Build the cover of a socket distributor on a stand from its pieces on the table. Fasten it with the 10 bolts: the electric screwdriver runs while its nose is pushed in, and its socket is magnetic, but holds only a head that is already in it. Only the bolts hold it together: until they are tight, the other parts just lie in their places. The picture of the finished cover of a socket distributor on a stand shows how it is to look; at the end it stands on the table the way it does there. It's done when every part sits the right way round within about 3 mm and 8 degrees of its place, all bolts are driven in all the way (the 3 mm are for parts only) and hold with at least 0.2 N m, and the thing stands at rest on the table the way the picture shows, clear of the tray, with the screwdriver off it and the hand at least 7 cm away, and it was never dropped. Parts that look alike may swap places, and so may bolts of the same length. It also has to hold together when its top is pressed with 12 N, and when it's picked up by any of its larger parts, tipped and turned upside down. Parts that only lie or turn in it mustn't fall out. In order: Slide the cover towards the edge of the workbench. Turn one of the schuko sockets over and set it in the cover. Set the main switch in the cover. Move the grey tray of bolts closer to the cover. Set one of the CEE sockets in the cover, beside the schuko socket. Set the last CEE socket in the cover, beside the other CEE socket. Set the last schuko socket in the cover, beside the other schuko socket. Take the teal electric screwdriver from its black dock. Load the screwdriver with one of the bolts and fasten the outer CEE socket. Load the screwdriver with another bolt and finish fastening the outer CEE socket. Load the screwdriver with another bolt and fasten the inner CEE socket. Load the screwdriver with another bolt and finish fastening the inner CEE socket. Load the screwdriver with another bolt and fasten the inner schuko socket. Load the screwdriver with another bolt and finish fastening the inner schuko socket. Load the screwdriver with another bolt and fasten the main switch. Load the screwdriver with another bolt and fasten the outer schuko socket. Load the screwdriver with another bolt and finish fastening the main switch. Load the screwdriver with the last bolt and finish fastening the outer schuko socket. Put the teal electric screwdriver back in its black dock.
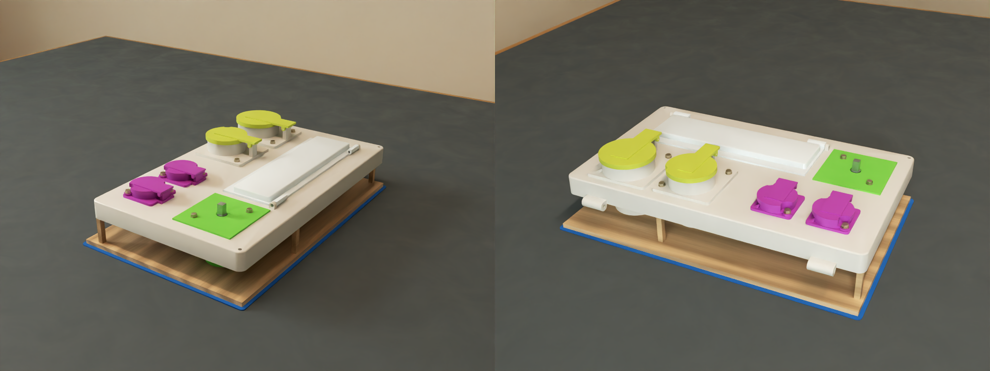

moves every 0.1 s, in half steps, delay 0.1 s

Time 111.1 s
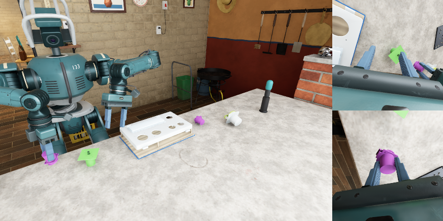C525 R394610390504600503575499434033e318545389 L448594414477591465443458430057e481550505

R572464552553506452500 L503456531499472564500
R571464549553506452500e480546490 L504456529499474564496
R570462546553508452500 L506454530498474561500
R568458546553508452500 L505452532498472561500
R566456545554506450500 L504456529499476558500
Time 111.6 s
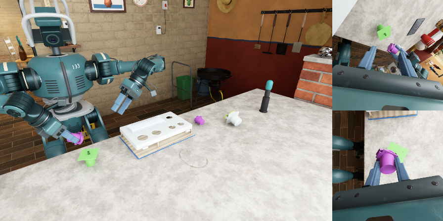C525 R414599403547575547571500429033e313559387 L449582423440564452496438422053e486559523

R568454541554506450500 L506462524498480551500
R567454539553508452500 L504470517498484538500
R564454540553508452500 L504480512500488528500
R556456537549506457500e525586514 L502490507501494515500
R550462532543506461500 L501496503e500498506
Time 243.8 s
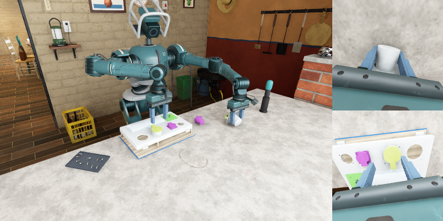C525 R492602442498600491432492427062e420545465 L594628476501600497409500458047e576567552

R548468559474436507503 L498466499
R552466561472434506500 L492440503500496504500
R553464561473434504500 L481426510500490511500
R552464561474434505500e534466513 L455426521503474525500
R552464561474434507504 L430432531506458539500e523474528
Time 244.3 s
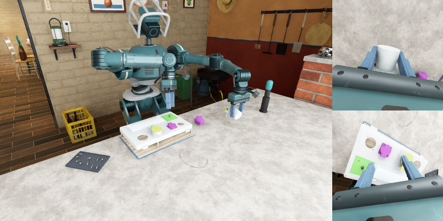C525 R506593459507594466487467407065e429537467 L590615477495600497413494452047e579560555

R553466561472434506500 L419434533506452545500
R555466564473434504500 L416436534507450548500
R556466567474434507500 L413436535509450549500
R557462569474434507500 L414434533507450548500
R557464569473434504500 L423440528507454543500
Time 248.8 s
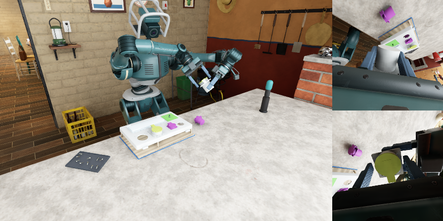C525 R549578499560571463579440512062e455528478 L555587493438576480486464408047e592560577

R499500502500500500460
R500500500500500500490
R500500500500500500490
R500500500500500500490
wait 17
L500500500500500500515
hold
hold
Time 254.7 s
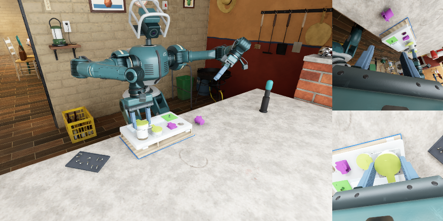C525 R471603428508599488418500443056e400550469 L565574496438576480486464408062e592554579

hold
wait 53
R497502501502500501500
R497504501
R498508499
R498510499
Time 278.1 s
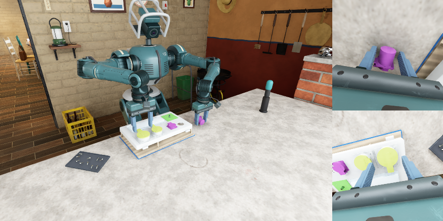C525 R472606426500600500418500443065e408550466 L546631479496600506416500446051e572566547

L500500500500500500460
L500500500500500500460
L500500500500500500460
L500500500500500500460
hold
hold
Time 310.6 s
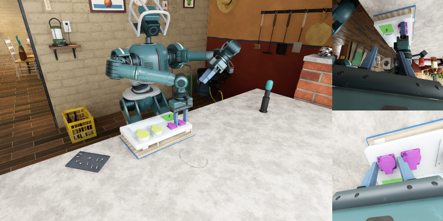C525 R515617457501600501418502443046e441551465 L544573484432571483511487401047e586555565

R501486498 L519502507498502493500
R502474501 L537504514500506489504
R502464501 L556506522499508485500
R500460500 L570508529498510478500
R500466500 L585506535498512471500
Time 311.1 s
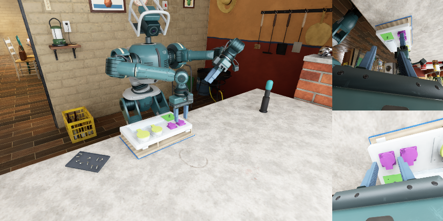C525 R516610457502600501418502443047e440547465 L556574489441579485504485401051e588553568

R500476500 L594506534497514469500
L600510536497514469500
L601512539497514469500e511480532
R500500500e504494501 L603510540498514467500
L603508540498514467500
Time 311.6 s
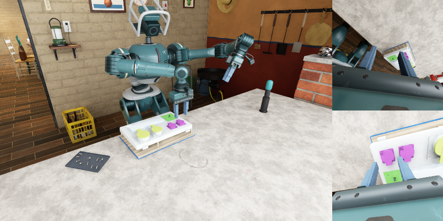C525 R515607457501600501418502443047e440546466 L584576499466593489485483403051e591548576

L600508536497514469500
L600510536498514467505
L600510535496514466500
L601508533496514466497
L601508533498514467500
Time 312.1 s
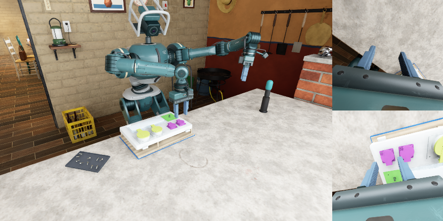C525 R515607457502600501418502443047e440545466 L612578509494599488467487406053e594546584

L600506535497514469500
L599506538497512469500
L595504537497512469500
L585504531498512471500
L572504526498510478500
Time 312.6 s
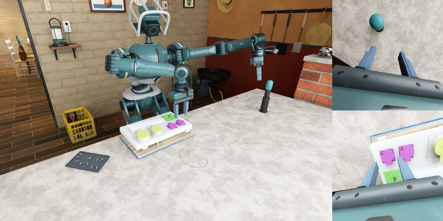C525 R515607457502600501418502443047e440545466 L639579518521597485453496412053e596547593

L553502518498506484500
L534500511498504489500
L516500504
hold
hold
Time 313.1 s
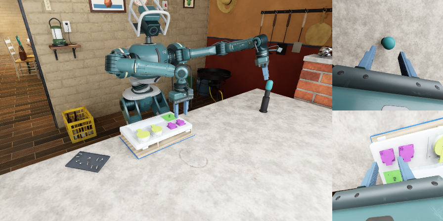C525 R515607457501600501418502443047e440545466 L647580521529594483450499413053e596548595

hold
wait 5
L503506499
L508516497
L513530494501500498500
L517546489
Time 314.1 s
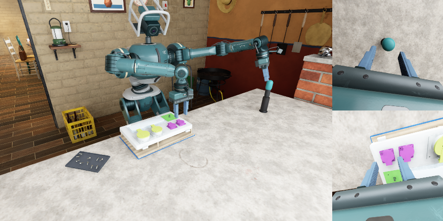C525 R515607457502600501418502443047e440545466 L648583520529594483450500413053e596550594

L520554488
L519554490
L514546491
L511532494
L508524497
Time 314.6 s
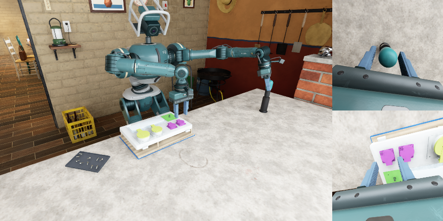C525 R515607457501600501418502443047e440545466 L653596517529594483450500413053e596555590

L505520498
L503514497
L503504499
hold
hold
L500500500500500500460
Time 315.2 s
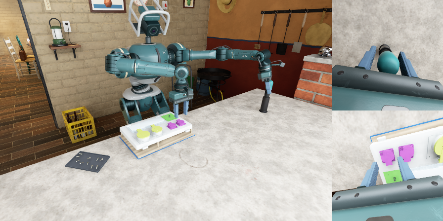C525 R515607457501600501418502443047e440545466 L654599517529594483450500413053e596556590

L500500500500500500460
L500500500500500500460
L500500500500500500460
hold
hold
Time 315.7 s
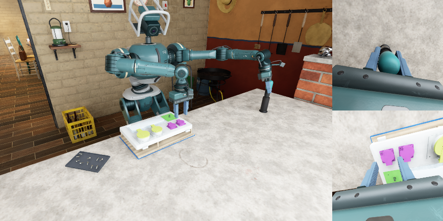C525 R515607457501600501418502443047e440545466 L654599517529594483450500413035e596556590

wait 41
R499500502500496500496 L500494500
R493498506500484500500 L500482500
R487498510500468500489 L500458500
R479496515500448500500 L497432501
R473496520500430500487 L498414499
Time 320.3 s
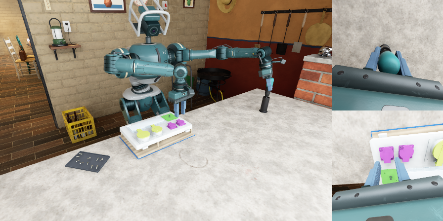C525 R513606460501600501434501425033e438545465 L654591517529594483450500413035e596552589

R469496524498418499500 L500402500
R463496529498410499487 L488402498
R461494528500406500500 L459422490
R465494525499410502500e468496498 L432448482500502500500
R470496523499422502500 L414478477
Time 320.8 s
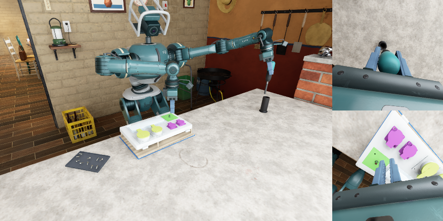C525 R503605467500600500513500401011e428546464 L645569515529594483449500414035e594543587

R476496518500436500500 L402498475500504500500e503494520
R480498512500454500500 L398504475
R486498508500472500503 L396500475499502502500
R494500504500488500500 L397502473499504502500
R500500500500498500495 L397504473
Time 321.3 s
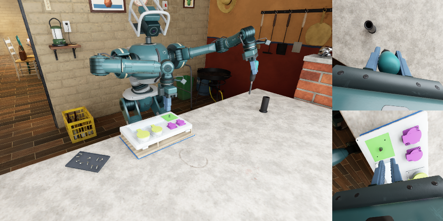C525 R499604470500600500549499413014e424546464 L618569508529594481447500415035e594542589

R500500500 L398504471502504501500
R500500500 L398502471
L397500473499502502500
L396500475499504502500
L398500475
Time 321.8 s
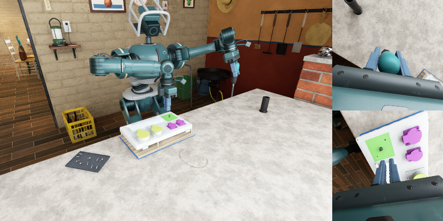C525 R499604470500600500549499413009e424546464 L589570501528594481444500417035e591540581

L399500474500504500500e477482455
L398500471
L401498472500502500500
L412498477500504500500
L429498483
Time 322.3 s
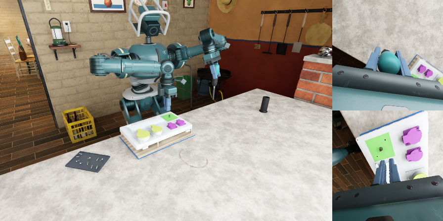C525 R499604470500600500549500413009e424546464 L562570493528594480442500419035e583536567

L449498489
L467498491
L484498496
hold
hold
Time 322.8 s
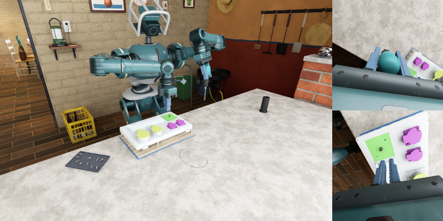C525 R499604470500600500549499413009e424546464 L554570492528594480442500419035e579535562

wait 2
B500499500
B500497500
B500494500
B500491500
B500488500
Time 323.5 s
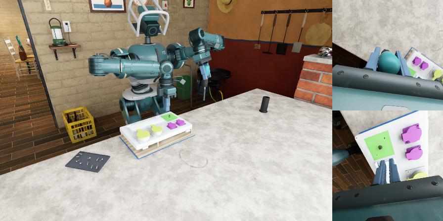C525 R497604469500600500549499413009e422546463 L552570490528594480442500419035e578535561

B500485500
B500483500
B501480500
B501477500
B500475500
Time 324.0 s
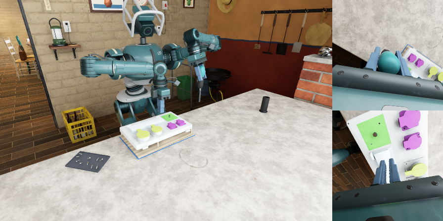C525 R489604462500600500549499413009e413546457 L544570484528594480442500419035e569535555

B500473500
B500471500
B501469500
B501468500
B500466500
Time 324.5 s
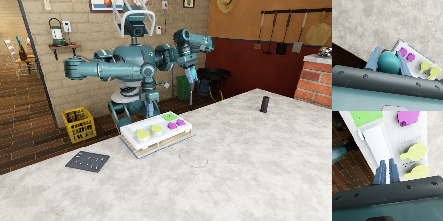C525 R475604453500600500549499413009e400546447 L530570474528594480442500419035e556535546

B500465500
B500464500
B501463500
B501462500
B501461500
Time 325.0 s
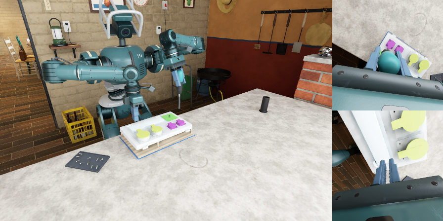C525 R458604441500600500549499413009e383546435 L513570463528594480442500419035e539535534

B500461500
B500462500
B500462500
B501463500
B501463500
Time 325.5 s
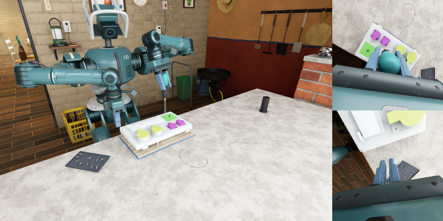C525 R441604429500600500549499413009e366546423 L496570450528594480442500419035e521535521

B501464500
B500465500
B500467500
B500468500
B501470500
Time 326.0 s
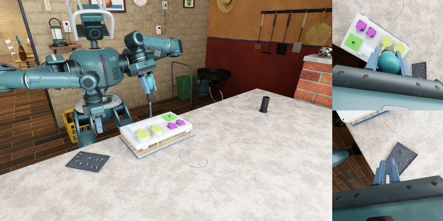C525 R425604418500600500549499413009e350546412 L480570439528594480442500419035e506535510

B501472500
B500474500
B500476500
B500479500
B500482500
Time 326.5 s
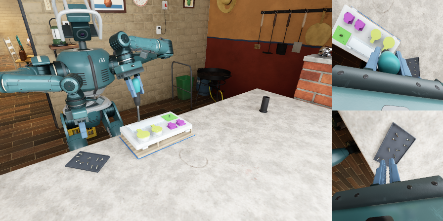C525 R413604409500600500549499413009e338546404 L468570431528594480442500419035e494535502

B500484500
B500486500
B500489500
B501493500
B501496500
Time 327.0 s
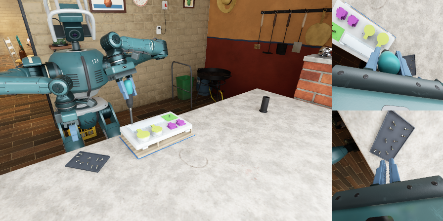C525 R408604405500600500549499413009e333546400 L463570427528594480442500419035e489535498

hold
hold
hold
hold
hold
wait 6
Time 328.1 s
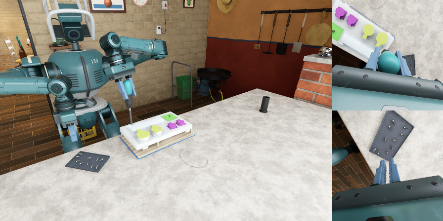C525 R408604405500600500549499413009e333546399 L463570427528594480442500419035e488535498

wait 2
R500506500
R502516501
R505530504
R509546505
R509556504500498500500
R509556504
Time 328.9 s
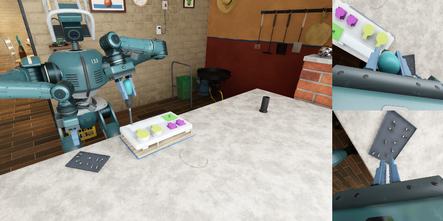C525 R409613406500600500549500413009e335551399 L463570427528594480442500419035e488535498

R510548502
R508536501
R504522501
R502510501
R500502500
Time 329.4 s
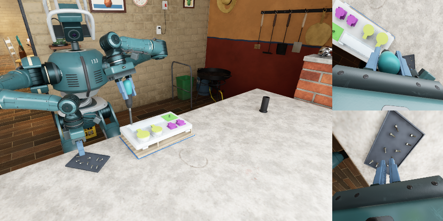C525 R411623406500600500550500413009e337555398 L463570427528594480442500419035e488535498

hold
hold
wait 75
R501502503500500500503
R503506503500504500503
R503510503500506500503
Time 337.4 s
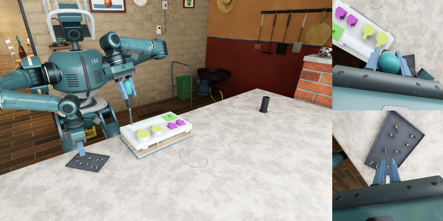C525 R411623407500600500549500413012e338555398 L463570427528594480442500419035e488535498

R503510503500506500497
R502510505500506500500
R502510505500506500500
R505508504500506500505
R506508502500508500500
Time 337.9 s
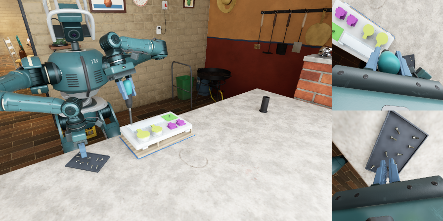C525 R412626408500600500544500410007e339557398 L463570427528594480442500419035e488535498

R503510503500506500500
R503510503500506500500
R503510503
R501510503
R499512502
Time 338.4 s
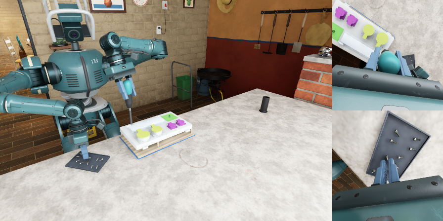C525 R413629408500600500540500408007e341558398 L463570427528594480442500419035e488535498

R500512500
R500510500
R500510500
R499512502
R500500500
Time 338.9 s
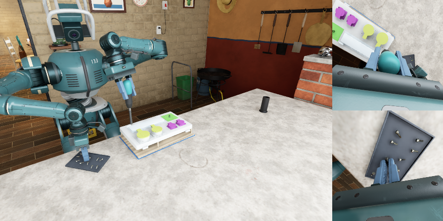C525 R413631408500600500540500408007e341559398 L463570427528594480442500419035e488535498

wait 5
R500500500500500500493
hold
hold
hold
R500500500
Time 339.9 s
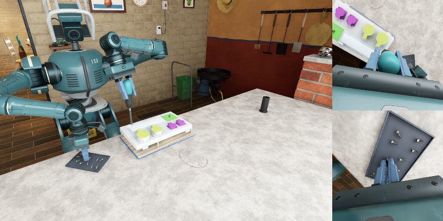C525 R413631408500600500540500408002e341559398 L463570427528594480442500419035e488535498

hold
hold
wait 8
R500498500 L498500499
R500486500503500497500 L491508496496500505500
R501474498506498490500 L478520489491500512500
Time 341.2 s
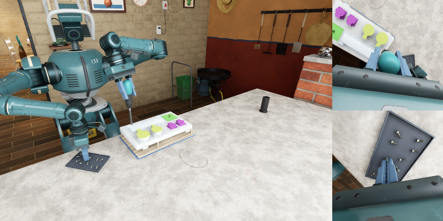C525 R413631409500600500540500408002e340559398 L462570427527594480442499419035e489536498

R500478496519490467500 L463532484486500520500
R501488492535482443500 L448544480480500529500
R502494490539480432500 L433556474475500536500
R502490488538480431500 L426562469472498539500
R500490489530484445500 L432558471475498537500
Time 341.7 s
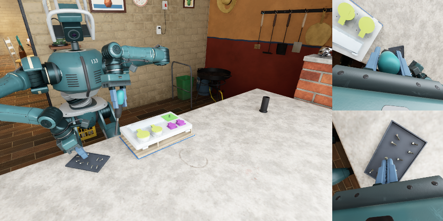C525 R413627407540587527553502415002e315569401 L449583421503593463446470421035e493548498

R497492490521490463500 L440550477479500533500
R498496495509494482500 L455536484482500525500
R499500497502498494500 L468524488487500516500
L483510493495500509500
hold
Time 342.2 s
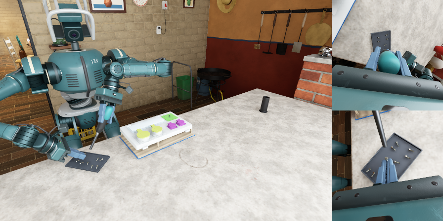C525 R413625405557571541559500419002e310574403 L436594416482584448457446428034e494560499

hold
hold
hold
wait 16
R501498503505504504500
R503496503510510506500
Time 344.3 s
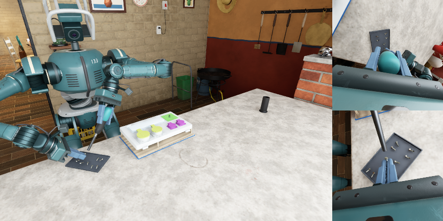C525 R413625405557571541558500419002e311574403 L436594416482584448457446428034e494560499

R505494504515514510500
R507494505520516514500
R506492507518516514500
R507490505513512511500
R505490504508506507500
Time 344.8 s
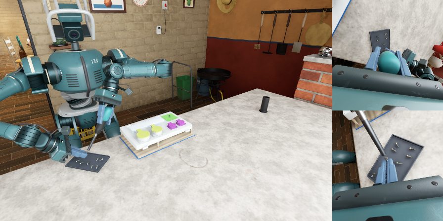C525 R414624406555571545546519413002e313573402 L436594416482584448457446428034e494560499

R503492503
R500494504
R500496504
R501498503490492492500e496494500
R503498499481482484500 L500502500500498500500
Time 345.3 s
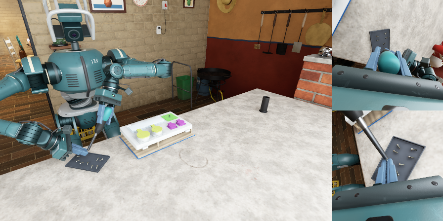C525 R415622407554571545544521413002e313572402 L436594416482584448457446428034e494559499

R503498497477480482500 L502504501516468513500
R505498498479482483500 L503506503539430528500
R503498497487488489500 L500506506549410534500
R503496499496494494500 L497506507550404537500
R502496501 L496504509550404537500
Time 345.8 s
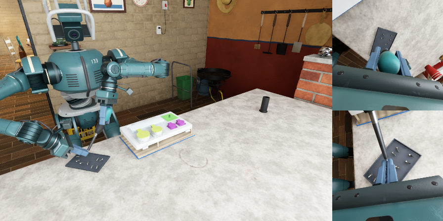C525 R415622406557572541558500419002e312573402 L436595418486593467511468406034e489558491

L495502509549410534500
L497500501515470510500
L503500493471546480500
L504498491449584465500e522494526
L502496488446592462500
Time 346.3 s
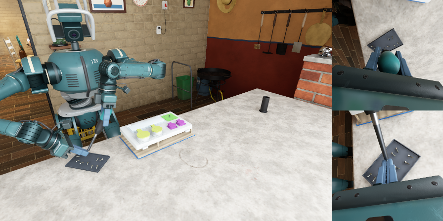C525 R415622406557571541558499419002e312572402 L436596419484595474532480407034e489557491

R501498503 L501496487446592462500
L500496489448592463500
L497494490448592463500
L494494493448590463500
L495496496464560475500
